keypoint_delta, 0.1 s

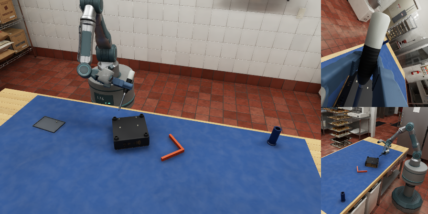R -141 658 1073, 94 34 -3, 19 -60 -77, 26. Base. Camera 884, 2 59 81, 100 -3 0

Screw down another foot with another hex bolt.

R530497485516455464499492500 B500500500
